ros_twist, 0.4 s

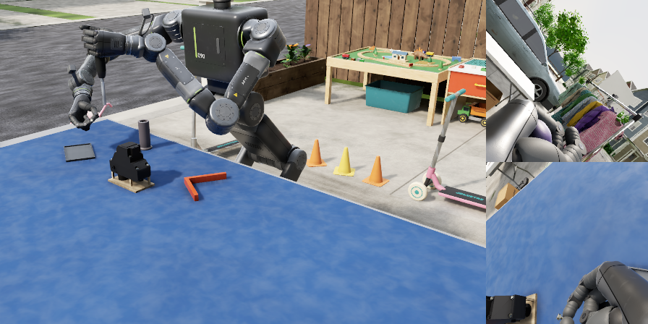R 485 -155 886, -8 95 -29, 87 -7 -48, 0, tips 18 40 106, 19 53 108, 7 43 69, -10 41 62, -21 40 55. L 517 -115 1187, 34 -93 10, -93 -36 -13, 0, tips 35 -63 103, 20 -36 69, 5 -35 69, -9 -31 64, -22 -33 58. Base. Camera 1397 1328 1423, -69 -62 -38, -66 75 0

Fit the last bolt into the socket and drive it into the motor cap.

right_twist: {linear: {x: 0.000, y: 0.008, z: 0.015}, angular: {x: 0.24, y: -0.13, z: 0.20}}
right_gripper: {position: 0.000}
right_thumb: {thumb_x: 0.000, thumb_y: 0.000, thumb_z: 0.000}
right_index: {index_x: 0.000, index_y: 0.000, index_z: 0.000}
right_middle: {middle_x: 0.000, middle_y: 0.000, middle_z: 0.000}
right_ring: {ring_x: 0.000, ring_y: 0.000, ring_z: 0.000}
right_little: {little_x: 0.000, little_y: 0.000, little_z: 0.000}
left_twist: {linear: {x: -0.019, y: -0.049, z: 0.011}, angular: {x: 0.01, y: 0.01, z: -0.07}}
left_gripper: {position: 0.000}
left_thumb: {thumb_x: 0.000, thumb_y: 0.000, thumb_z: 0.000}
left_index: {index_x: -0.001, index_y: -0.002, index_z: 0.002}
left_middle: {middle_x: 0.000, middle_y: 0.000, middle_z: 0.000}
left_ring: {ring_x: 0.000, ring_y: 0.000, ring_z: 0.000}
left_little: {little_x: 0.000, little_y: 0.000, little_z: 0.000}
cmd_vel: {linear: {x: 0.000, y: 0.000}, angular: {z: 0.000}}
